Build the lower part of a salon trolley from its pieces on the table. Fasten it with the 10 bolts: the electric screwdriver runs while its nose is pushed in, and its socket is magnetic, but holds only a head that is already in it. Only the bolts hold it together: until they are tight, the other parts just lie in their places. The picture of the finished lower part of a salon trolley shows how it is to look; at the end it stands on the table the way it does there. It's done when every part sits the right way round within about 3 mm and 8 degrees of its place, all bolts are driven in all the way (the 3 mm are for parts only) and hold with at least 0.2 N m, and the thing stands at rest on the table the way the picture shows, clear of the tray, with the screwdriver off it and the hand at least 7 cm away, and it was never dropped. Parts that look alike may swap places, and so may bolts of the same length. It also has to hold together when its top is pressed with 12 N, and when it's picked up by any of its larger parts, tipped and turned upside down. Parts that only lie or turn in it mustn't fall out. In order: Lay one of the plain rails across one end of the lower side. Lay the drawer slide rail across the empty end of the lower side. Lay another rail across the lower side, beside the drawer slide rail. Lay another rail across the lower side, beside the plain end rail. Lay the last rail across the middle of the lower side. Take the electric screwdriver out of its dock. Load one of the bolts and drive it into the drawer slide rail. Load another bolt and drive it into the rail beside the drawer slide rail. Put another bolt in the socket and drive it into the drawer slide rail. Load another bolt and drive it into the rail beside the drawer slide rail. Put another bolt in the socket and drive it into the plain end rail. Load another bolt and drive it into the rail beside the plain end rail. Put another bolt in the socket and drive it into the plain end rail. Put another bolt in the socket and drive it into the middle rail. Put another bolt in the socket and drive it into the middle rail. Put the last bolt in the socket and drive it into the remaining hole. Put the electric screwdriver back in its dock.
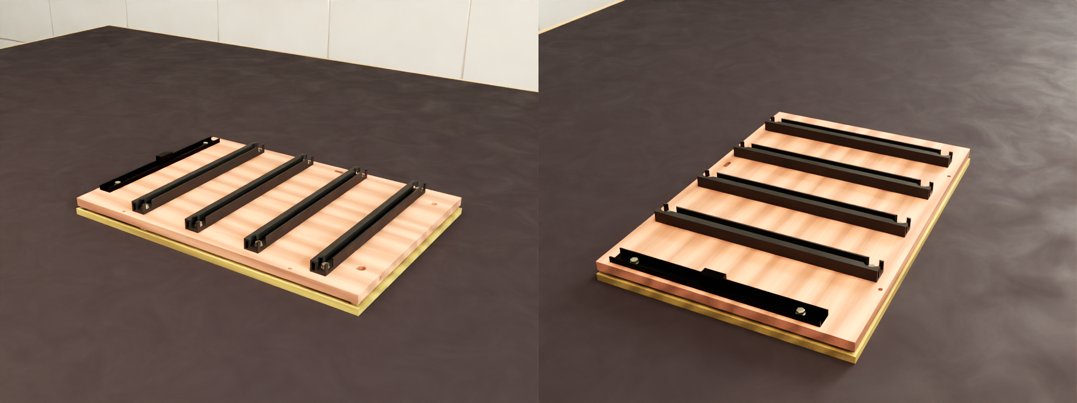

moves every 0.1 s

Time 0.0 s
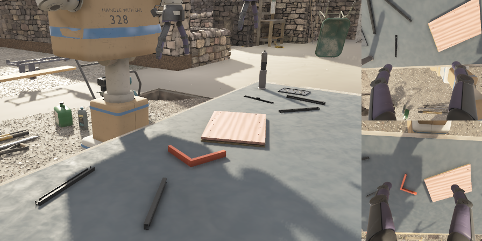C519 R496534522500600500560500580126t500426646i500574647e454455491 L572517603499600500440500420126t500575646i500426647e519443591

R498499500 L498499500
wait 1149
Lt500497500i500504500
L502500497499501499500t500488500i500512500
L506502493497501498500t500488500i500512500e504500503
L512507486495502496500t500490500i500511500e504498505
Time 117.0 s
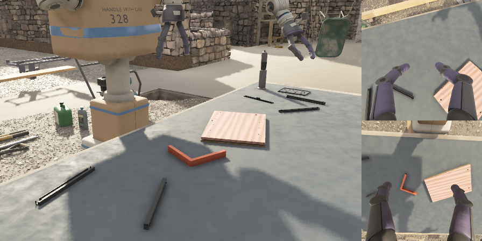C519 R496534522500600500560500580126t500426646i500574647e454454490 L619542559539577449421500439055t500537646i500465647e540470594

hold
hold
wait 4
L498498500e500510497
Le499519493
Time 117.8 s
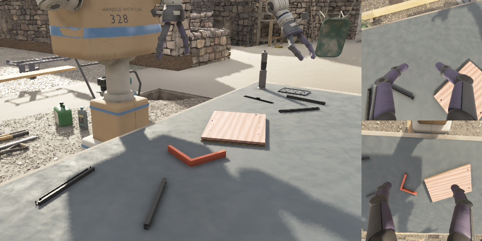C519 R496534522500600500560500580126t500426646i500574647e454454490 L620542559539577449421500438059t500538646i500463647e540471593

Le498524491
Le499525493
Le499524495
Le499525496
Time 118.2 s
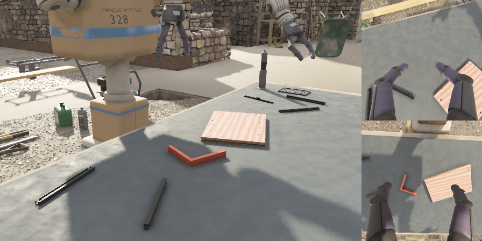C519 R496534522500600500560500580126t500426646i500574647e454455491 L619543559539577449421500438059t500538646i500463647e538480590

Le499524497
Le500524499
Le500524500
Le500524501
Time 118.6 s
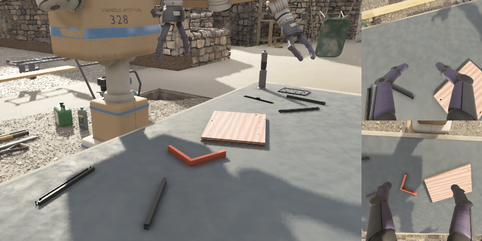C519 R496534522500600500560500580126t500426646i500574647e454455491 L619543559539577450421500439059t500538646i500463647e538490588

Le499524502
L498499501e499526503
Le499525505
Le499527506
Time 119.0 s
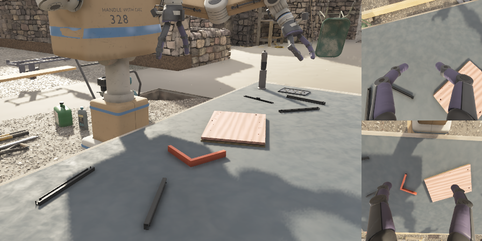C519 R496534522500600500560500580126t500426646i500574647e454455491 L619543559539577450421500438059t500538646i500463647e537501590

Le498526507
Le497526508
Le497525508
Le496523508
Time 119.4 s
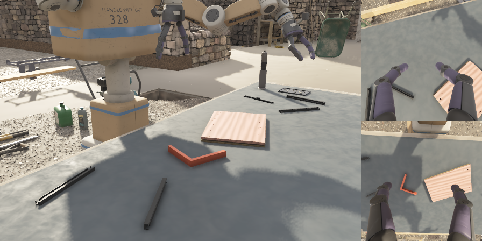C519 R496534522500600500560500580126t500426646i500574647e454455491 L619543559539577450421500439059t500538646i500463647e536512593

Le497516506
hold
hold
hold
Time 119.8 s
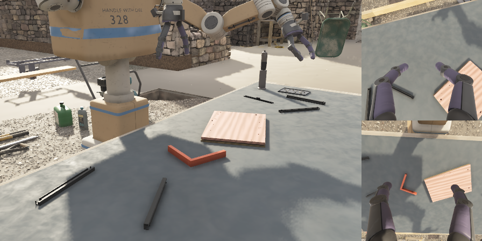C519 R496534522500600500560500580126t500426646i500574647e454455491 L619543559539577450421500439059t500538646i500463647e535516595

hold
hold
hold
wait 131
Le500502501
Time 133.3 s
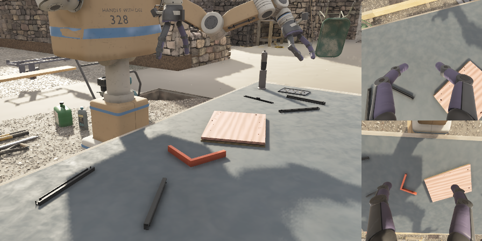C519 R496534522500600500560500580126t500426646i500574647e454455491 L619543559539577449421500439059t500538646i500463647e535516595

Le498509504
Le497512506
Le498511506
Le499509506
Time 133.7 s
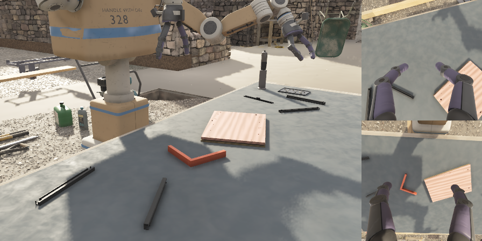C519 R496534522500600500560500580126t500426646i500574647e454455491 L619543559539577450421500439059t500538646i500463647e534521597

hold
Le501504506
hold
Le503502507
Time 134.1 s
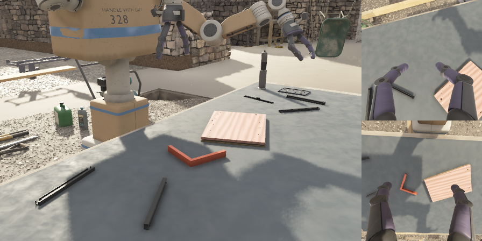C519 R496534522500600500560500580126t500426646i500574647e454455491 L619542559539577450421500438059t500538646i500463647e534524600

hold
Le507499509
L500498502501502498500t500492500i500508500e511496512
L506500508506507494500t500495500i500508499
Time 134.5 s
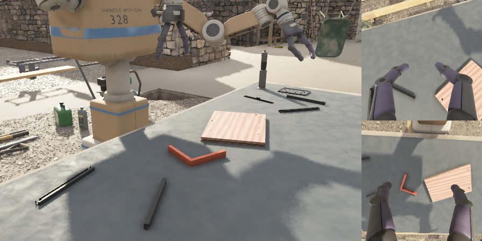C519 R496534522500600500560500580126t500426646i500574647e454455491 L620543560540577451420503440052t500535646i500466647e536524603

L512501513510513490500t500483497i500525494
L514502515514516487500t500472490i500541483
L514500515515518486500t500465486i500545476
L514499515516520485500t500507503i500488505
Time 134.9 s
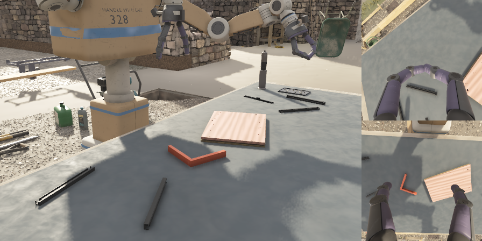C519 R496534522500600500560500580126t500426646i500574647e454455491 L627544566544579457411529464000t500510639i500499635e541521610

L514498515517521484500i500475511
L515497514519522483500i500476510
L514496512519523483500t500506502
L512494509519525483500
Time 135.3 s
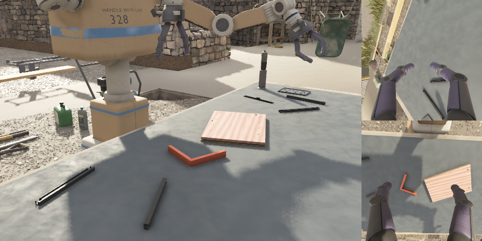C519 R496534522500600500560500580126t500426646i500574647e454455490 L634543572550579463416555505035t500526646i500475646e547517618

L511494506520526482500
L510492504521527482500
L508492502521528482500
L505492499520529481500
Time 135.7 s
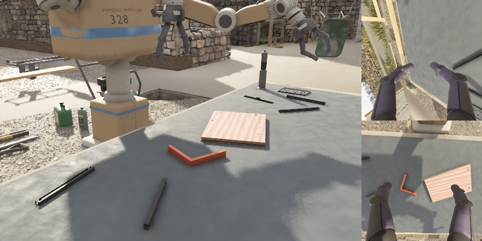C519 R496534522500600500560500580126t500426646i500574647e454455490 L639541573556576466445565553035t500527646i500475646e550511623

L502493496520530481500
L500491493520530482500
L498490490520531481500
L495491486519532481500
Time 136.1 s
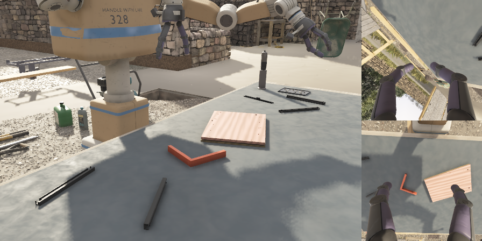C519 R496534522500600500560500580126t500426646i500574647e454455490 L640538569560570462493553585035t500527646i500475646e552508626

L492491482519533482500
L487491479518533482500
L483493477518533482500
L480494476516533483500
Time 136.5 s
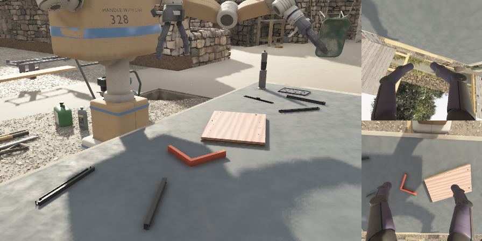C519 R496534522500600500560500580126t500426646i500574647e454455490 L635536560557567452545523586035t500527646i500474646e553506627

L478494475515534483500
L475496475514534484500
L472497475513533484500
L470494474512533484500
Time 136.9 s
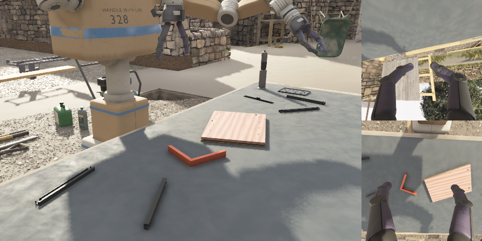C519 R496534522500600500560500580126t500426646i500574647e454455490 L625535549546566440583493556035t500527646i500474646e553504626

L468493474511533485500
L465494475510532486500
L464496477508531486500
L462496477507532486500
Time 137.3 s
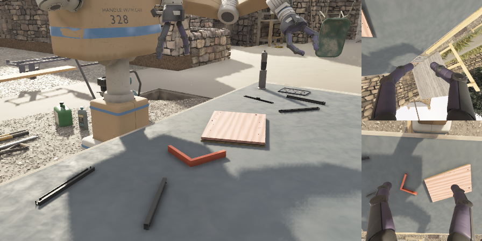C519 R496534522500600500560500580126t500426646i500574647e454455490 L610534538530566432594468510035t500526646i500474646e553501624

L462494478506531486500
L462493478505530486500
L463493478503530486500
L463493479502529487500
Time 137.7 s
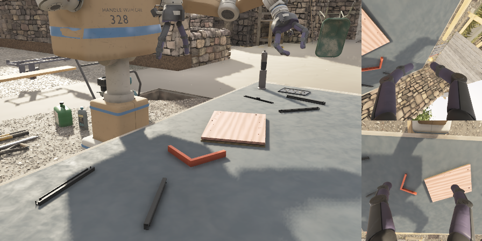C519 R496534522500600500560500580126t500426646i500574647e454455490 L595532528512566426581450468035t500526646i500474646e553498620

L465493481502528487500
L466494483501528487500
L467493484500527487500
L468492485499526487500
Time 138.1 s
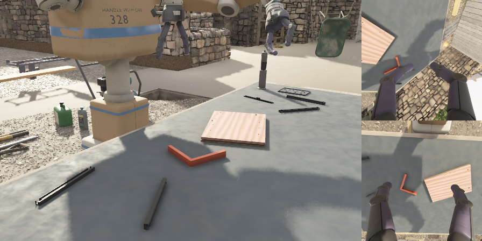C519 R496534522500600500560500580126t500426646i500574647e454455491 L581529521496567426551438441035t500526646i500474646e552493614

L469491486499526487500e495479482
L470490488498526488500
L471490491498525488500e493477484
L470491494498525488500
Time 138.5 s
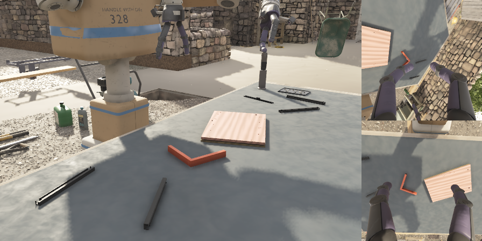C519 R496534522500600500560500580126t500426646i500574647e454454491 L570526516480567428514430430035t500526646i500474646e550485608

L471492497498524489500e493482488
L471494499498523490500
L474496503498522491500
L476495505498521492500
